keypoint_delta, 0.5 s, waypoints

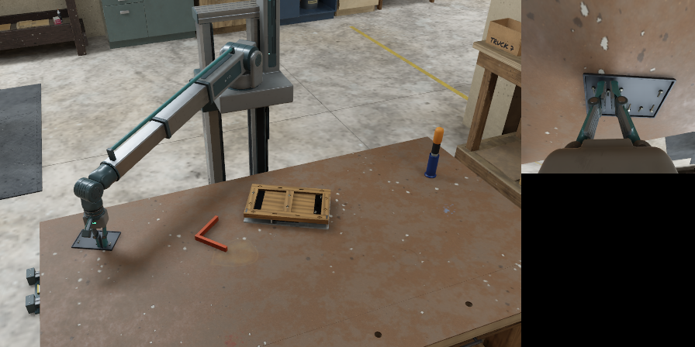R -578 1191 1330, 0 100 0, -100 0 1, 6. Base. Camera 1209, -1 56 83, 100 2 0

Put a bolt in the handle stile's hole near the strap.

R500500503506499499495499500 B500500500
